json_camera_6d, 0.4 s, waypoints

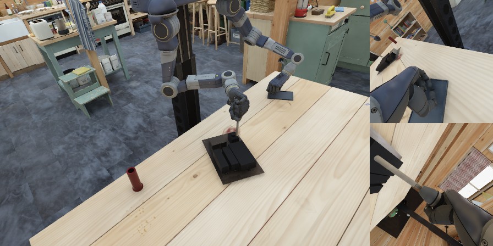R 193 -24 899, -54 65 -54, 84 33 -44, 0, tips 35 64 103, 20 37 69, 5 36 68, -10 33 62, -23 37 55. L 563 -188 1404, 11 77 62, 94 -29 19, 3, tips 18 -34 107, 19 -60 108, 6 -44 74, -10 -40 66, -21 -39 60. Base. Camera 1562, -12 -77 -62
{"right": {"position": [0.193, -0.024, 0.899], "rotation": [0.105, 0.689, 0.717, 0.835, 0.330, -0.440], "gripper": 0.000, "thumb": [0.035, 0.064, 0.103], "index": [0.020, 0.037, 0.069], "middle": [0.005, 0.036, 0.068], "ring": [-0.010, 0.033, 0.062], "little": [-0.023, 0.037, 0.055]}, "left": {"position": [0.563, -0.188, 1.404], "rotation": [-0.331, -0.564, 0.757, 0.937, -0.292, 0.192], "gripper": 0.003, "thumb": [0.018, -0.034, 0.107], "index": [0.019, -0.060, 0.108], "middle": [0.006, -0.044, 0.074], "ring": [-0.010, -0.040, 0.066], "little": [-0.021, -0.039, 0.060]}, "base": [0.000, 0.000, 0.000]}

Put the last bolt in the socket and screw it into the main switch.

{"right": {"position": [0.193, -0.024, 0.899], "rotation": [0.109, 0.687, 0.719, 0.835, 0.329, -0.440], "gripper": 0.000, "thumb": [0.034, 0.066, 0.102], "index": [0.021, 0.045, 0.058], "middle": [0.005, 0.044, 0.060], "ring": [-0.011, 0.041, 0.053], "little": [-0.021, 0.038, 0.054]}, "left": {"position": [0.563, -0.179, 1.412], "rotation": [-0.334, -0.562, 0.756, 0.935, -0.296, 0.194], "gripper": 0.002, "thumb": [0.018, -0.035, 0.107], "index": [0.019, -0.060, 0.108], "middle": [0.006, -0.044, 0.074], "ring": [-0.010, -0.040, 0.066], "little": [-0.021, -0.039, 0.059]}, "base": [0.000, 0.000, 0.000]}
